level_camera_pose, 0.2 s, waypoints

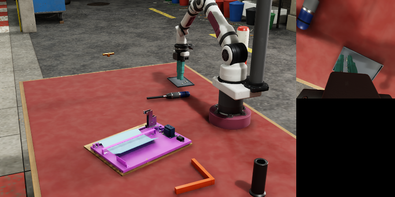R 156 647 1833, -2 100 -8, -64 4 77, 10. Camera 1456, -1 38 92, 100 2 0
R539662708498600492436504577010

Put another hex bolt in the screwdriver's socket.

R540665710500600499426501567010
